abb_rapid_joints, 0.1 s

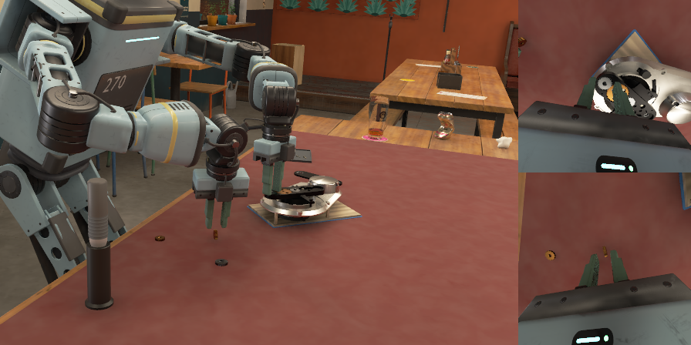R joints 87 49 -78 100 83 -81 -77, 468 -235 44, -12 17 -98, 82 58 0, 22. L joints 106 -5 -95 59 85 -81 -133, 540 -65 84, 0 0 -100, 30 95 0, 31. Torso joints 424. Base. Camera 907 -1389 532, -28 92 -29, 95 31 6
T_ROB_R: MoveAbsJ [87.2,49.0,-78.2,99.5,82.7,-81.0,-77.3], vmax, fine, tool0;
T_ROB_R: g_MoveTo 22.2;
T_ROB_L: MoveAbsJ [105.5,-4.7,-95.4,58.9,84.7,-81.4,-133.1], vmax, fine, tool0;
T_ROB_L: g_MoveTo 31.2;
Set_torso [423.7];
Set_base [0.0,0.0,0.0];

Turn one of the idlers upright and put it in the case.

T_ROB_R: MoveAbsJ [87.0,48.8,-78.3,99.2,82.5,-80.7,-77.4], vmax, fine, tool0;
T_ROB_L: MoveAbsJ [105.4,-4.7,-95.4,58.8,84.6,-81.3,-133.2], vmax, fine, tool0;
T_ROB_L: g_MoveTo 31.1;
